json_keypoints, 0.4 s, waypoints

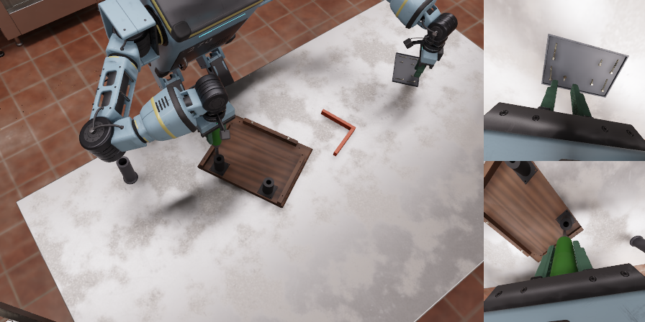R 418 -197 930, -1 1 -100, 0 -100 -1, 33. L 542 614 797, 1 0 -100, -62 78 -1, 26. Base. Camera 986 -524 1961, -39 29 -88, 59 81 1
{"right": {"points": [418.8, -198.7, 1050.3, 417.5, -170.6, 930.7, 417.6, -223.9, 930.0]}, "left": {"points": [540.8, 614.2, 916.6, 527.4, 631.9, 796.4, 556.1, 596.0, 796.7]}, "base": [0.0, 0.0, 0.000]}

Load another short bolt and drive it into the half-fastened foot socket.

{"right": {"points": [418.8, -198.9, 1046.6, 416.7, -188.1, 926.7, 416.7, -208.1, 926.5]}, "left": {"points": [541.3, 613.9, 916.9, 527.9, 631.6, 796.8, 556.6, 595.8, 797.1]}, "base": [-0.2, 0.2, 0.000]}
